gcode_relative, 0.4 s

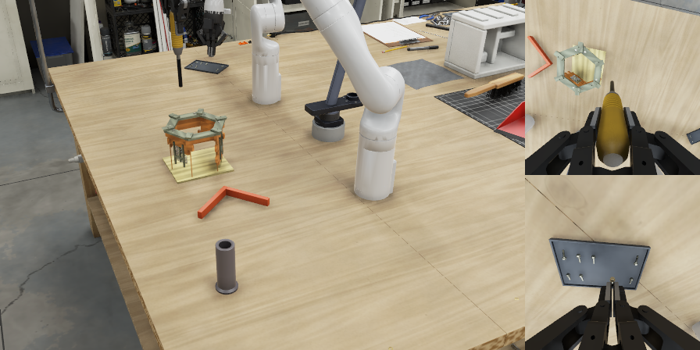R 118 -702 72, 18 19 -96, -73 68 0, 2. L 427 -107 371, 0 0 -100, 18 -98 0, 30. Camera 864 1395 827, -36 -78 -51, -91 42 0

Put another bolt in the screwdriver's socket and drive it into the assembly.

T1 G91 G1 X-3.7 Y47.5 Z48.2 A0.8 B-4.3 C21.4 S0.0
T2 G91 G1 X-0.7 Y0.4 Z0.1 A0.1 B0.0 C-2.3 S0.0
